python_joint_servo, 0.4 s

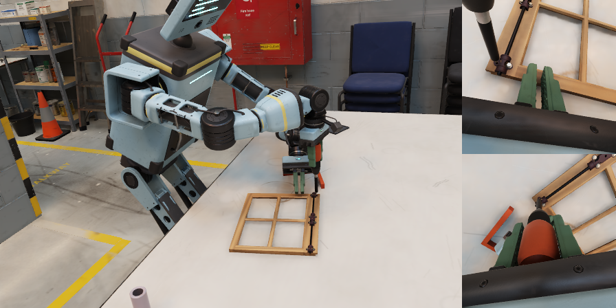R joints 103 17 -76 71 -105 96 63, 597 -103 145, 0 0 -100, -20 -98 0, 38. L joints 74 15 -72 79 -108 35 -27, 539 -105 28, 23 -79 -57, -96 -28 0, 8. Torso joints 419. Base. Camera 908 -1286 755, -42 81 -42, 91 41 -11
right.servo_j([1.802, 0.303, -1.330, 1.232, -1.826, 1.669, 1.094])
right.gripper.move(0.038)
left.servo_j([1.295, 0.254, -1.261, 1.374, -1.886, 0.605, -0.468])
left.gripper.move(0.008)
torso.move(0.419)
base.move(0.000, 0.000, 0.000)

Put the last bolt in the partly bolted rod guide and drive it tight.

right.servo_j([1.796, 0.302, -1.333, 1.230, -1.830, 1.662, 1.094])
right.gripper.move(0.000)
left.servo_j([1.295, 0.254, -1.261, 1.373, -1.885, 0.605, -0.469])
left.gripper.move(0.009)
